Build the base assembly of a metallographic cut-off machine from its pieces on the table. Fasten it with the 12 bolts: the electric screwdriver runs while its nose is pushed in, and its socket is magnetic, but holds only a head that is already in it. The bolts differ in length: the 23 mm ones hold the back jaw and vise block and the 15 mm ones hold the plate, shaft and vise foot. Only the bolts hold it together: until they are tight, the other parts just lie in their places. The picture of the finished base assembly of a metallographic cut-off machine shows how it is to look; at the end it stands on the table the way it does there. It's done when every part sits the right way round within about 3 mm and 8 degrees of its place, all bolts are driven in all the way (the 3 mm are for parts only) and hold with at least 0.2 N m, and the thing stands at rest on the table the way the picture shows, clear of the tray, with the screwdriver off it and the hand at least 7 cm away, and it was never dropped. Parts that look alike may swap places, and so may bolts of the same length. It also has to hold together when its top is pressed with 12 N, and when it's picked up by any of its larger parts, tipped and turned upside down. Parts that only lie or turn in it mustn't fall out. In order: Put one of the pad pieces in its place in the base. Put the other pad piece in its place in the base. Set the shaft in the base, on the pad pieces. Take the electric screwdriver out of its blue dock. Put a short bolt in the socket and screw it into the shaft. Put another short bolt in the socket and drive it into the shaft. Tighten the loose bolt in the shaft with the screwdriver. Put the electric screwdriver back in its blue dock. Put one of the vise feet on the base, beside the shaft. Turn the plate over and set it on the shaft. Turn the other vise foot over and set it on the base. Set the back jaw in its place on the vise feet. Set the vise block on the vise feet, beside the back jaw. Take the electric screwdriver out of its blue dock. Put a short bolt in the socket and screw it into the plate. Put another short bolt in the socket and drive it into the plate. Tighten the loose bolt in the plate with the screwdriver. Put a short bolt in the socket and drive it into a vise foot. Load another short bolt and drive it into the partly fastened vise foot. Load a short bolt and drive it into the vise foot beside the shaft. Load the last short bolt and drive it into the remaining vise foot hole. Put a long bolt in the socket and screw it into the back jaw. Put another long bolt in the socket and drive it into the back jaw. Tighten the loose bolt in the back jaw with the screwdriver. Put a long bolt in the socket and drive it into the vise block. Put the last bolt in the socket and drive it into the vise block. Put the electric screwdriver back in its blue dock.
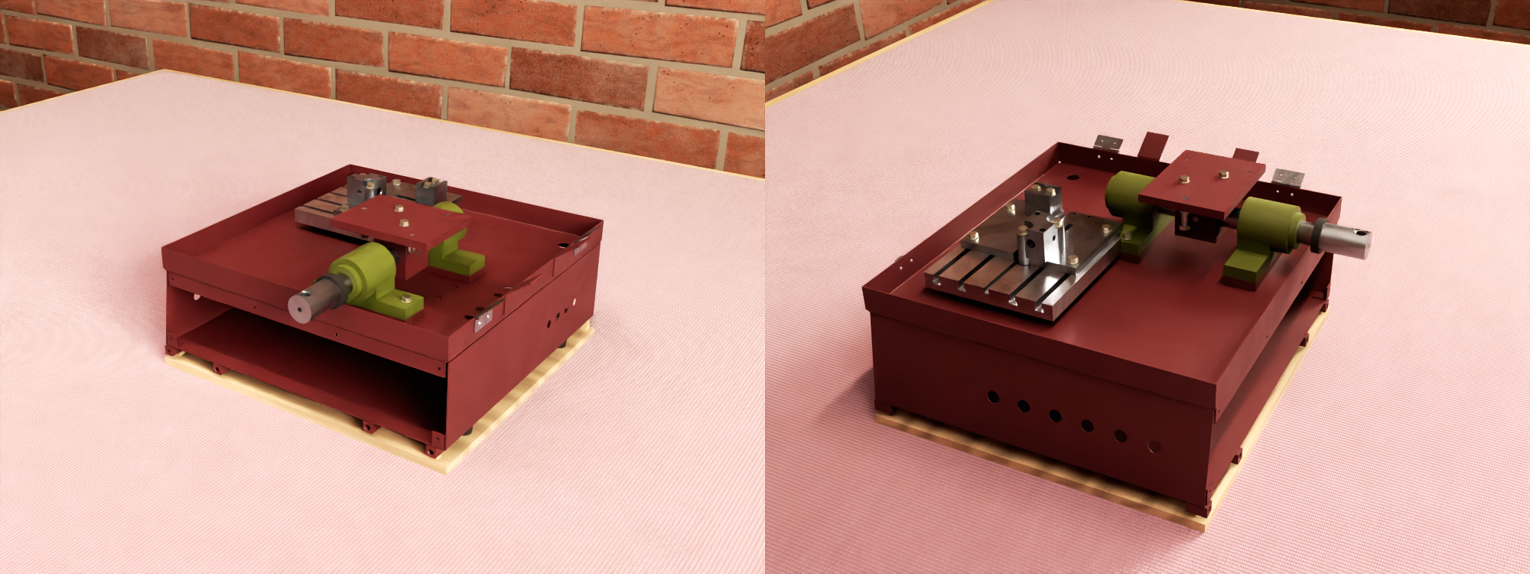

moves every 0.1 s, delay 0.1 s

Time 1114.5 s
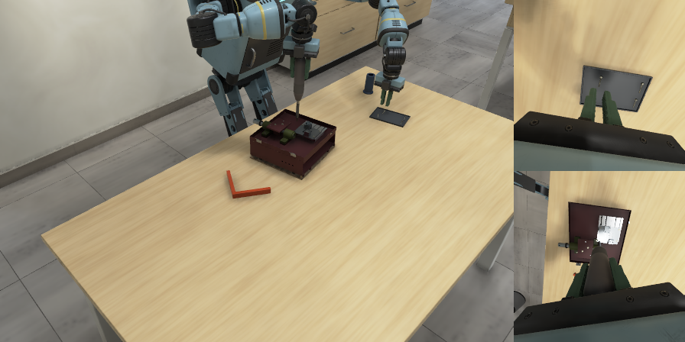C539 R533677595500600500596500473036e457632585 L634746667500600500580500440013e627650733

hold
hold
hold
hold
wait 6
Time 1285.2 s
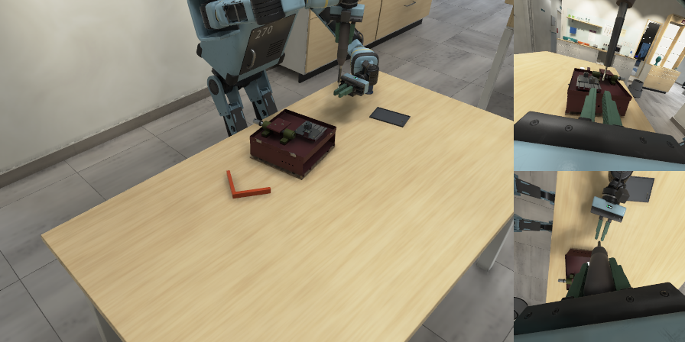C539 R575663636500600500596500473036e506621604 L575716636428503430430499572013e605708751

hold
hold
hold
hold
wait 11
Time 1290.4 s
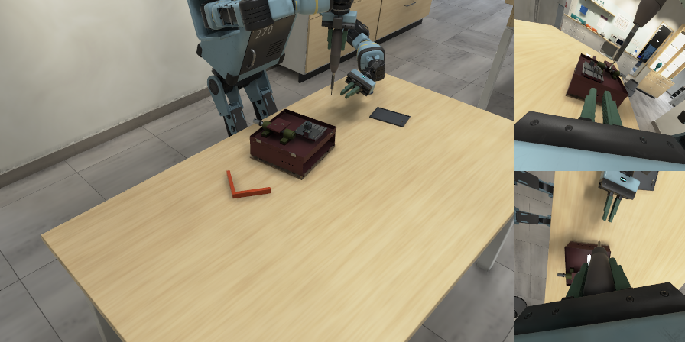C539 R566666625501600500596499473036e495624596 L583719639430518431430468563013e613700753

R469508462 L525516503539488513500
R470505464 L527513503538485512500
R474504469e469505491 L527513503537482511500
R481504476 L527513503536479510500
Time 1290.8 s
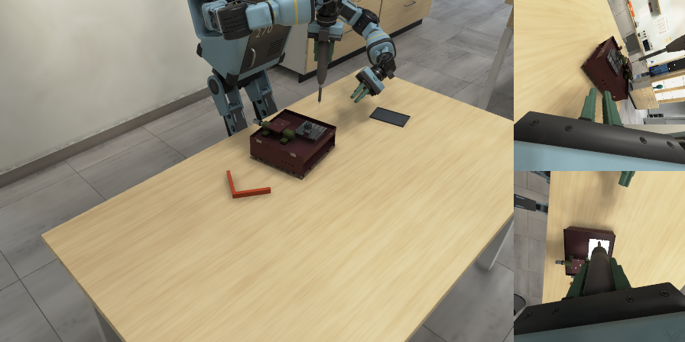C539 R553670609501600500596499473036e479628588 L595725640435543437433428519013e621686750

R489505485 L527513502534476509500
R494508492 L527515503533474509500
R498505496 L528513502532473508500
R500503498 L528511503531472507500
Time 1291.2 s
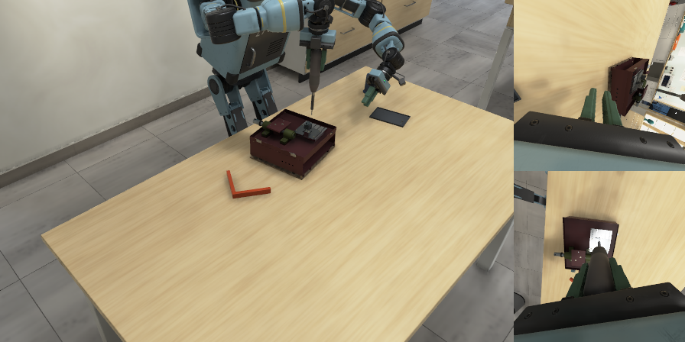C539 R547673601500600500596500473036e472630587 L606731641448565445449424459013e625674745

L529511504531470506500
R500500501 L529510504530469505500
L528511504529468504500
R500499500 L528512503527467502500e498485473
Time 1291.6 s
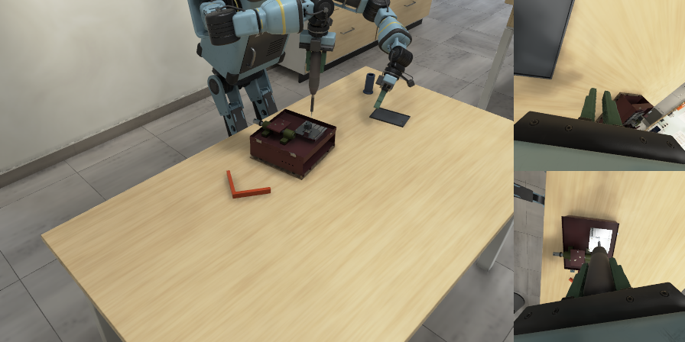C539 R547674601500600500596500473036e471631586 L619736642462583460484451414013e626665736

Re500498500 L528512503525466500500
L527511504523464498500
L529505503520463495500
L527509506519463494500
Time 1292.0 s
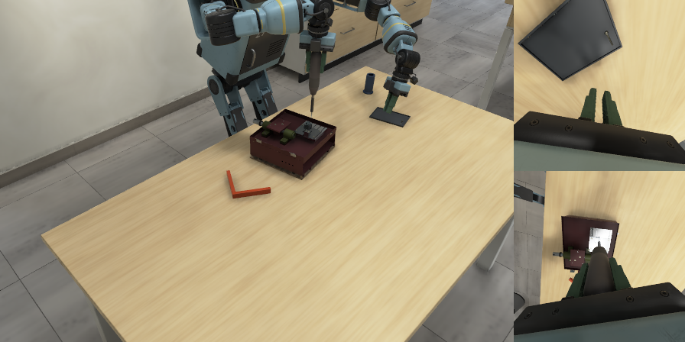C539 R547674600501600500596499473036e471630586 L631741644477595478533486407013e624659725

L527507503516463492500
L525507501514465492500
L519507502510474493500
L512505502506483495500
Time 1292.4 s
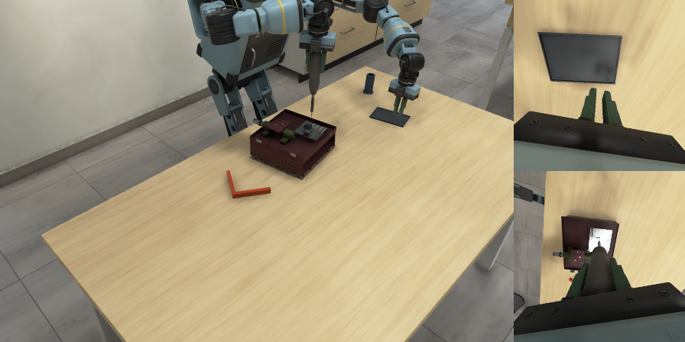C539 R547674600500600500596500473036e471630586 L643744645494600495577501436013e618659714

L507502502503491497500
hold
hold
hold
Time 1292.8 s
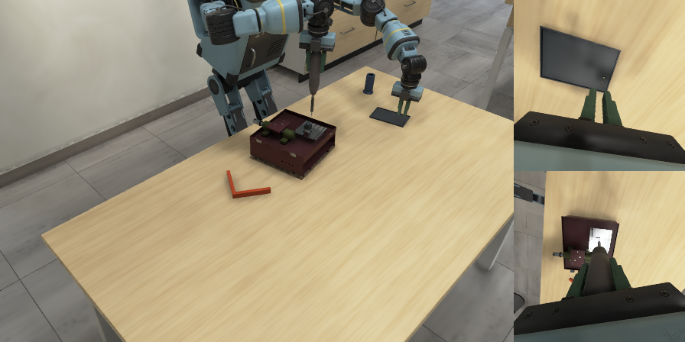C539 R547674601500600500596500473036e471630586 L646746646499600500586501449013e615660710

hold
hold
hold
hold
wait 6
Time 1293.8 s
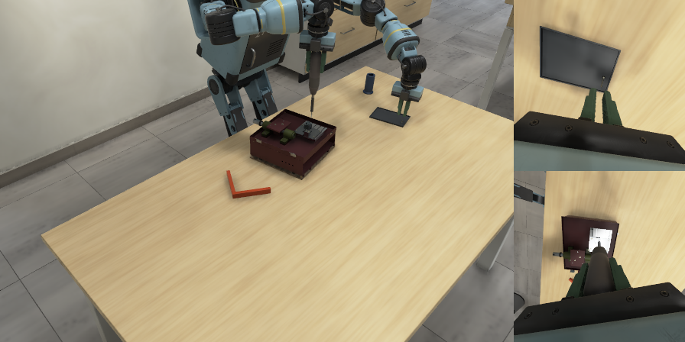C539 R547674600500600500596500473036e471630586 L646746646499600500586501449013e615660710

hold
hold
hold
hold
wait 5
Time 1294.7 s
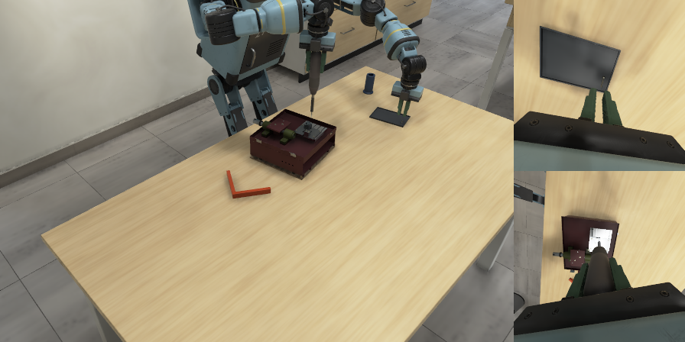C539 R547674600500600500596500473036e471630586 L646746646499600500586501449013e615660710

hold
hold
hold
hold
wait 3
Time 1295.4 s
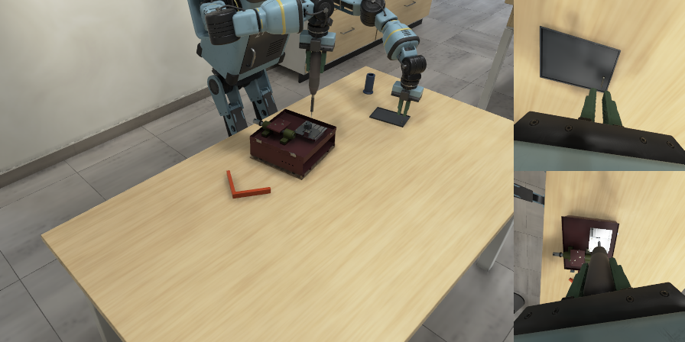C539 R547674600500600500596500473036e471630586 L646746646499600500586501449013e615660710

hold
hold
hold
hold
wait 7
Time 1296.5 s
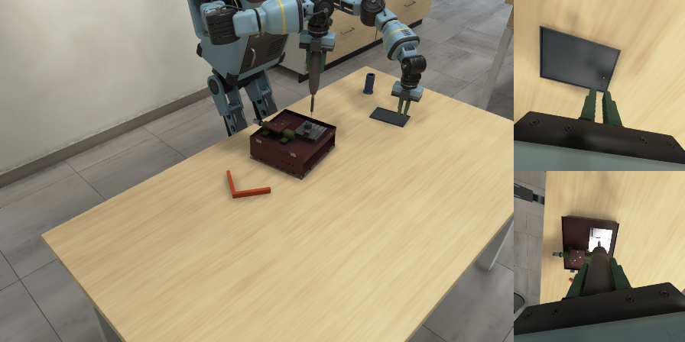C539 R547674600500600500596500473036e471630586 L646746646499600500586501449013e615660710

hold
hold
hold
hold
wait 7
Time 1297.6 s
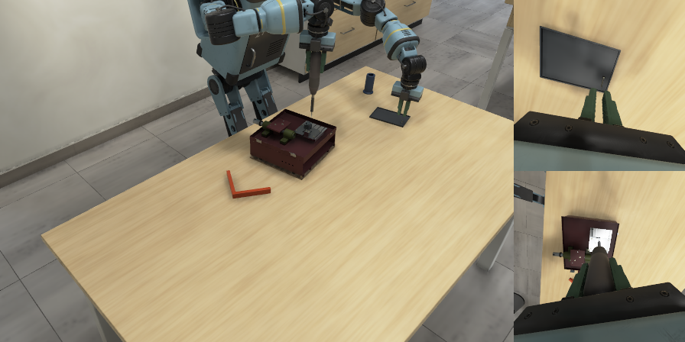C539 R547674600500600500596500473036e471630586 L646746646499600500586501449013e615660710

hold
hold
hold
hold
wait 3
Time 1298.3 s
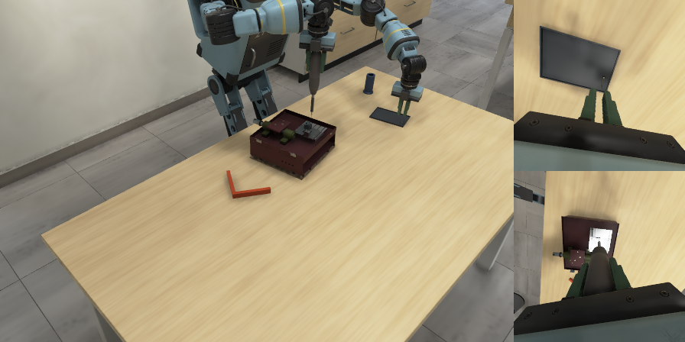C539 R547674600500600500596500473036e471630586 L646746646499600500586501449013e615660710

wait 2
R500500500 L501505500498500497497
R500502500 L503515501495500492507
R500505501 L504520502494500490500
R500506501 L503518501496500493500
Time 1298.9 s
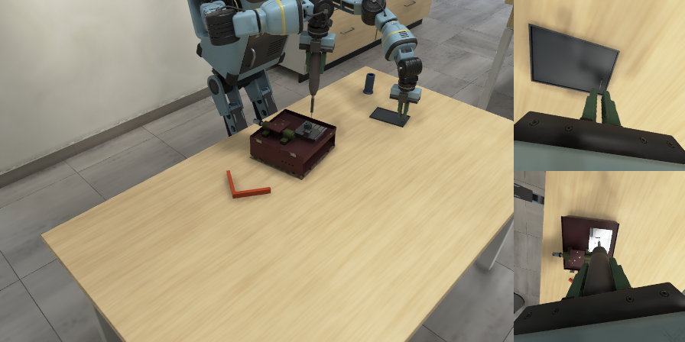C539 R547675600500600500596500473036e471631586 L647750646507600496586492449010e617660712

R500508501 L503513500498500497500
R500508500 L501510500499500499500
R500507500 L500506500
R500503500 L500503500
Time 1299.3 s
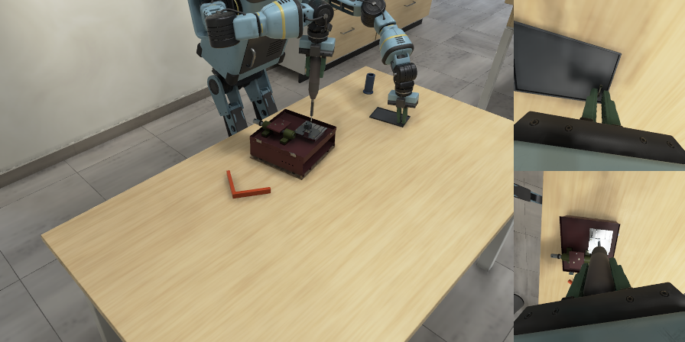C539 R547679601500600500596500473036e471633586 L648755646512599493585486449010e617662713

R500501500
R500501500 L499501501
R500502501 L498501502
R500501501 L497500502
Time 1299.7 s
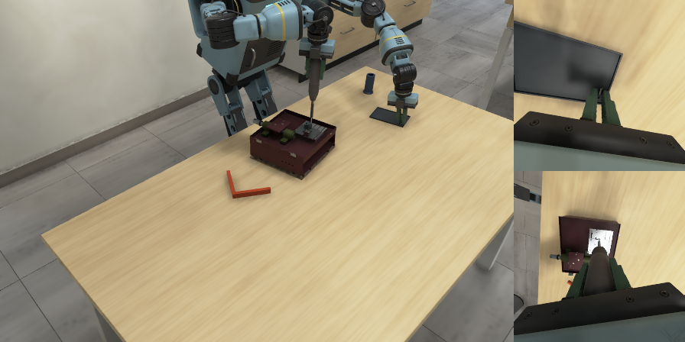C539 R547681601500600500596500473036e471633586 L648756647512599493585486449010e617663713

R500500500 L498500502501500501500
R500500500 L499501502502500504500
R501500500 L500501501504500507500
L501501501506500508500
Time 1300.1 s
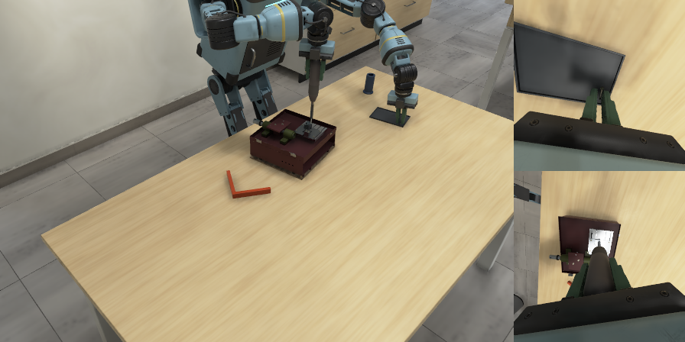C539 R547682601500600500596500473036e471634586 L647756647508600495586491449010e617663713

R500499501 L500500500504500507500e489512486
L499500500502500504500
R499499501 L500500500501500501503
R498497500 L500499499500500500503
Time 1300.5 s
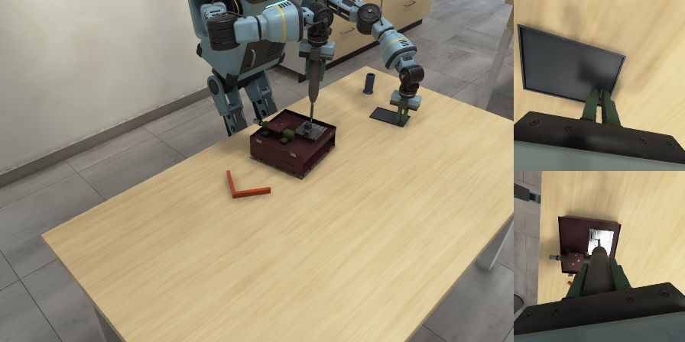C539 R547682601500600500596500473036e472634585 L647756647499600500586501449010e612668708

L499500500500500500490
R500498499
R501499500
R502500500
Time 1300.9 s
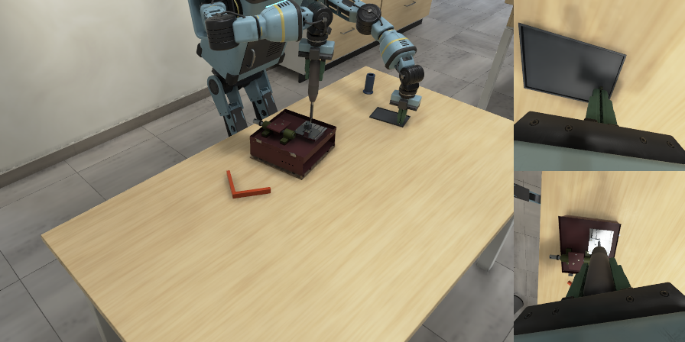C539 R547682601501600500596499473036e471634585 L647756647499600500586501449002e612668708

hold
hold
hold
hold
R500499501
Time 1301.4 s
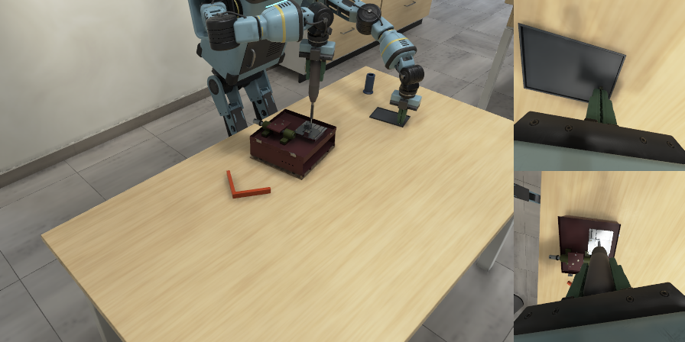C539 R547682601500600500596500473036e472634586 L647756647500600500586501449002e612668708

hold
hold
hold
hold
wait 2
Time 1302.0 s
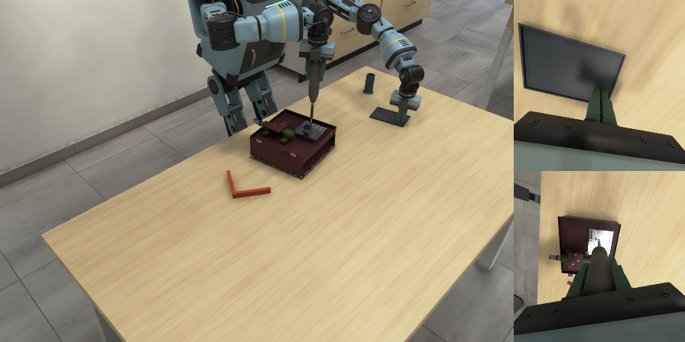C539 R547682601500600500596500473036e472634586 L647756647499600500586501449002e612668708

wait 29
R500499500
R499501500
R499502500
R500503500
R500503500
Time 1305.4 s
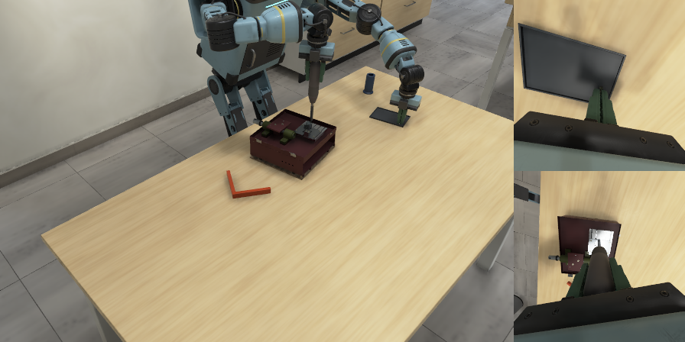C539 R547683601500600500596499473036e471635585 L647756647499600500586501449002e612668708

R500503500
R499503501
R499503501e499498500
R499503500
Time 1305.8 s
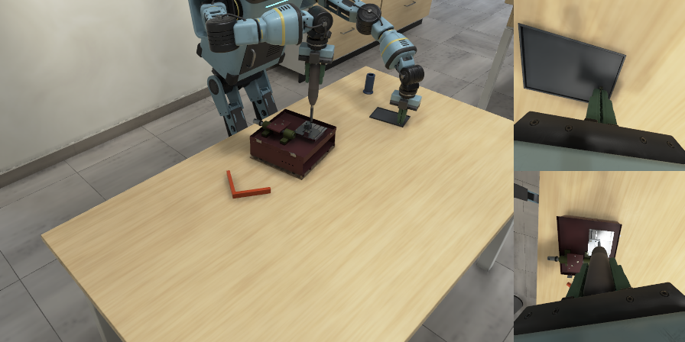C539 R547685601501600500596499473036e471636585 L647756647499600500586501449002e612668708

R500503501
R500503501
R500504501
R500503500
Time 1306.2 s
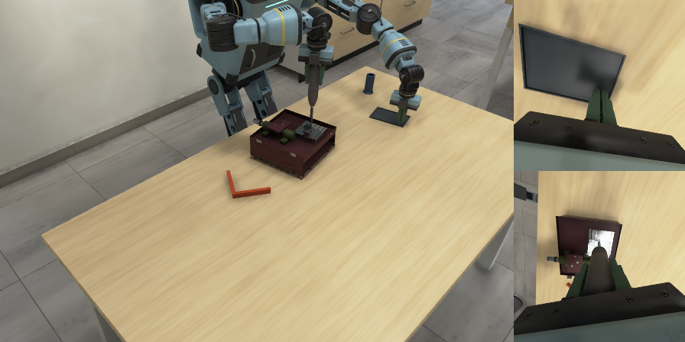C539 R547686601501600499596499473036e471636585 L647756647500600500586501449002e612668708

hold
hold
R501503500
hold
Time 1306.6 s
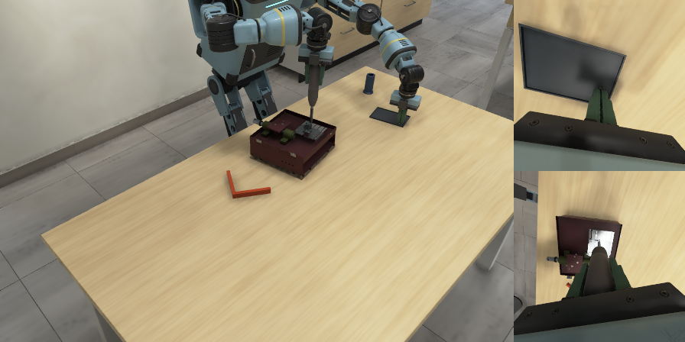C539 R547686601501600500596499473036e471636585 L647756647500600500586501449002e612668708

L501500500
R500502500
hold
hold
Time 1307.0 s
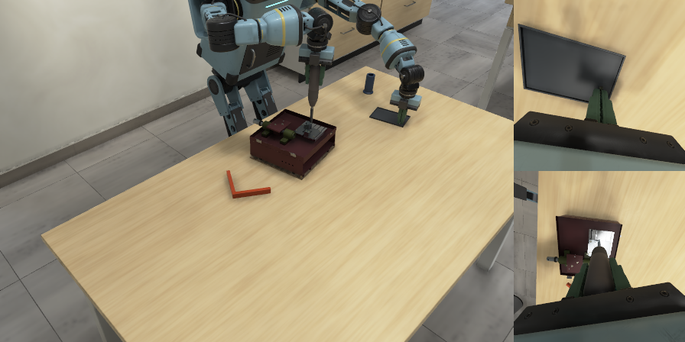C539 R547686601500600500596500473036e471636585 L647756647499600500586501449002e612668708

R500503500
hold
R500503499
hold
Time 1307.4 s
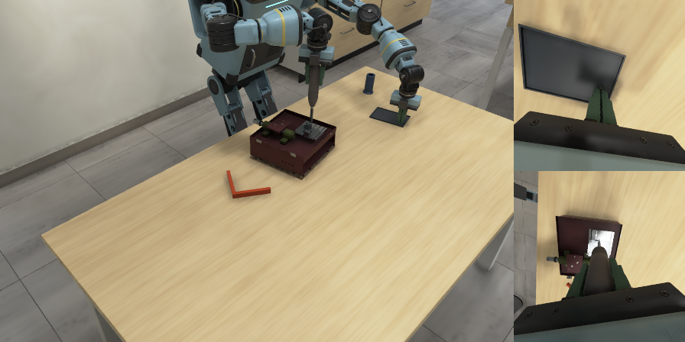C539 R547687601500600500596500473036e471636585 L647756647499600500586501449002e612668708

hold
hold
hold
hold
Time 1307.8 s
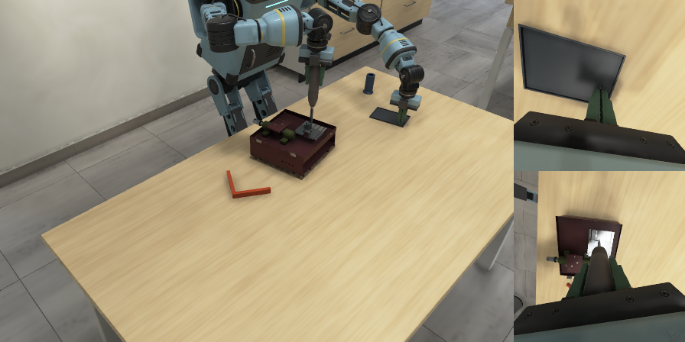C539 R547687601500600500596500473036e471636585 L647756647499600500586501449002e612668708

hold
hold
R500503500
hold
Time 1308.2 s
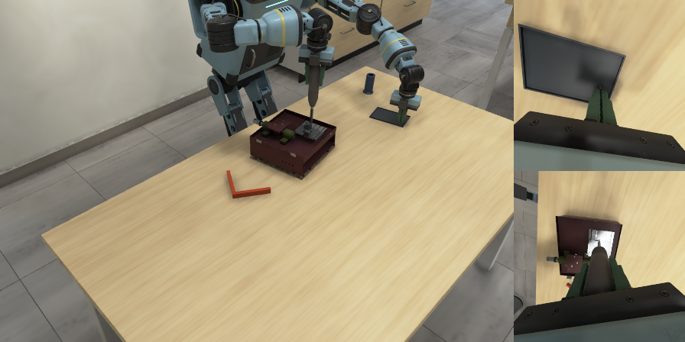C539 R547687601500600500596500473036e471636585 L647756647500600500586501449002e612668708

hold
hold
R500502500
hold
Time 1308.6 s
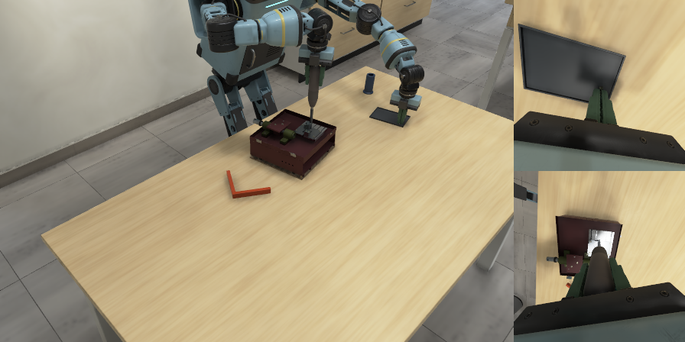C539 R547687601500600500596500473036e471636585 L647756647500600500586501449002e612668708

hold
hold
hold
hold
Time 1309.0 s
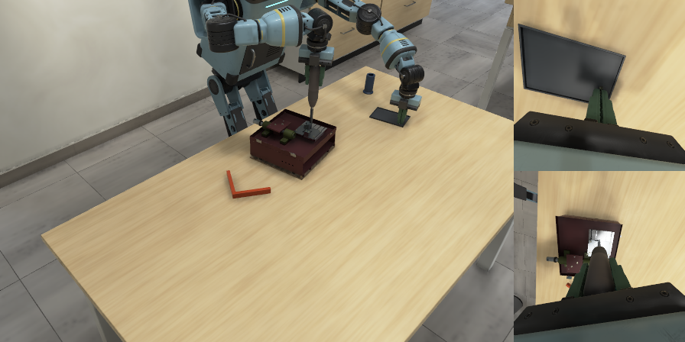C539 R547687601500600500596500473036e471636585 L647756647500600500586501449002e612668708

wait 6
L499493500
L498483501499502500500
R499502500 L493474500496511503500
R499503500 L484470498492522507500
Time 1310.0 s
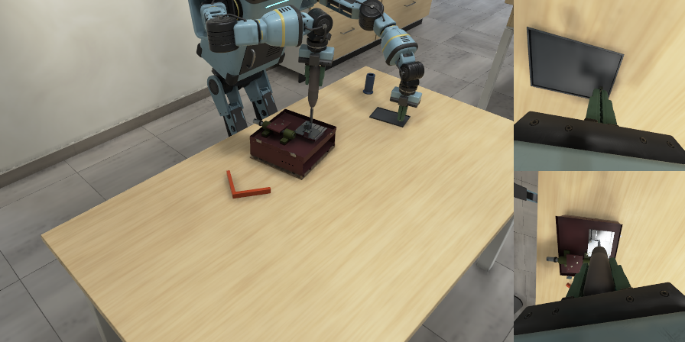C539 R547687601500600500596500473036e471636585 L647751648499600499584500446002e615665710

L477475495488530508500
L473484494486534508500
R500503499 L471490494484536507500
L471490494482536506500
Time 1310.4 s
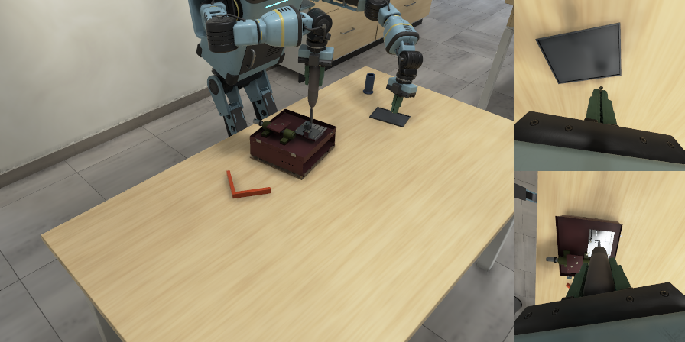C539 R547687601501600500596499473036e471636585 L636742645485598485552495415002e622658721

L471490495480535504500
R499503500 L472489495478534503500
R500504500 L472490495476533500500
L473490495474532498500
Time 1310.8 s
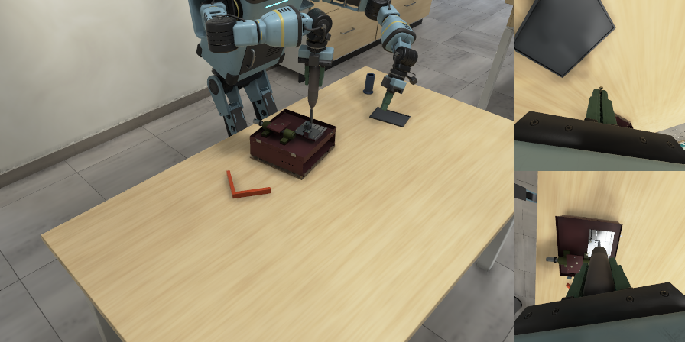C539 R546687601501600500596499473036e471636585 L624737643468589468504467406002e626661731

L472490495473530496500
R500502500 L471490495472529495500
L471490495471528494500
L472489494470527494500
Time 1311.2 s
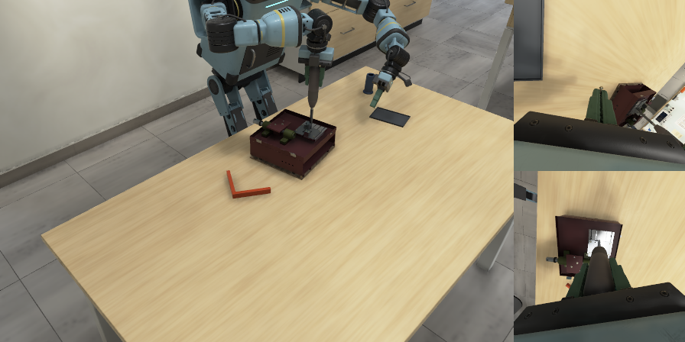C539 R547687601501600500596499473036e471636585 L611733641455575451463435434002e627668740

L472489494469526493500
R500503500 L472489495469525492500
L473488496468523491500
R500503500 L473487496466521491500
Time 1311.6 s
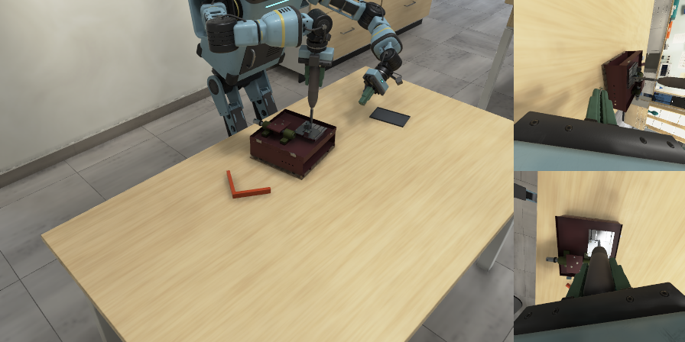C539 R547687601501600500596499473036e471636585 L599728639442556441439422487002e624679746

L474488496465518490500
R500503500 L474488497464516488500
L474489497463513487500
R499504500 L473490496463511488500e481530504
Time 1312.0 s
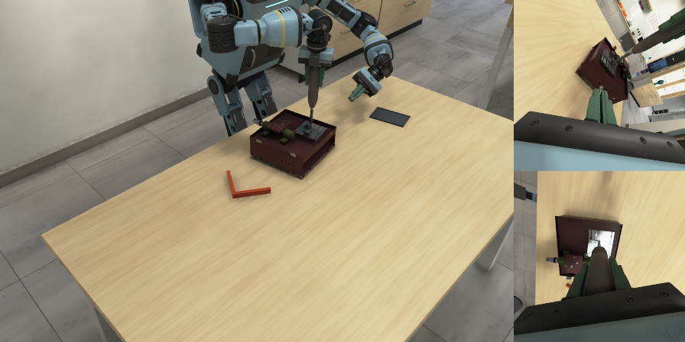C539 R547688601500600500596499473036e471636585 L588722637433533434430442542002e619691749

L474490496464509488500
L477489496465506488500
L481491498471504490500
L486494500479502492500
